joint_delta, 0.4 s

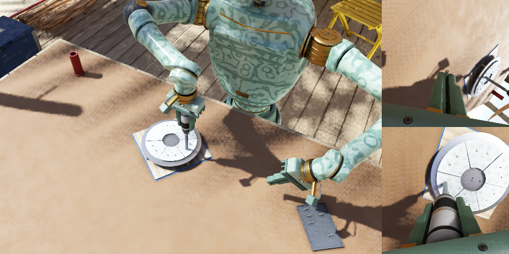R joints 126 16 -107 89 140 -96 96, 536 -44 171, 0 1 -100, 1 -100 -1, 33. L joints 102 69 -102 98 -67 61 12, 535 268 79, 13 -69 -72, 26 -67 69, 2. Torso joints 198. Base. Camera 1157 340 976, -57 -34 -75, -51 86 0

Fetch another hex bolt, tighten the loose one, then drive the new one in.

R503502500498507495499490 L446509545531565460317503
